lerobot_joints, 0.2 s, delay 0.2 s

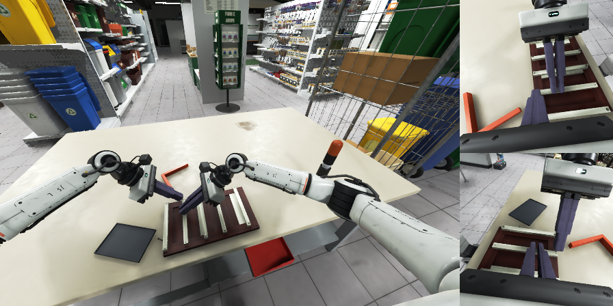R joints 55 27 -67 83 -85 56 -51, 495 48 38, 0 75 -66, 100 0 0, 7. L joints 67 32 -74 73 -79 66 -58, 549 64 44, 0 -60 -80, -100 -1 0, 0. Torso joints 309. Base. Head -16 38. Camera 153 -24 531, 76 -22 -61, -27 -96 0
{"right_j1.pos": 55.0, "right_j2.pos": 26.6, "right_j3.pos": -67.2, "right_j4.pos": 82.9, "right_j5.pos": -85.3, "right_j6.pos": 55.9, "right_j7.pos": -51.5, "right_grip.pos": 5, "left_j1.pos": 66.8, "left_j2.pos": 32.3, "left_j3.pos": -73.8, "left_j4.pos": 73.3, "left_j5.pos": -78.9, "left_j6.pos": 65.9, "left_j7.pos": -58.4, "left_grip.pos": 0, "t1.pos": 308.7, "forward.pos": 0.0, "left.pos": 0.0, "turn_left.pos": 0.0, "pan.pos": -15.9, "tilt.pos": 37.9}

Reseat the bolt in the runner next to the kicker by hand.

{"right_j1.pos": 55.0, "right_j2.pos": 26.5, "right_j3.pos": -67.2, "right_j4.pos": 82.8, "right_j5.pos": -85.3, "right_j6.pos": 55.9, "right_j7.pos": -51.5, "right_grip.pos": 7, "left_j1.pos": 66.8, "left_j2.pos": 32.3, "left_j3.pos": -73.8, "left_j4.pos": 73.3, "left_j5.pos": -78.9, "left_j6.pos": 65.9, "left_j7.pos": -58.4, "left_grip.pos": 0, "t1.pos": 308.6, "forward.pos": 0.0, "left.pos": -0.1, "turn_left.pos": 0.0, "pan.pos": -15.8, "tilt.pos": 37.9}
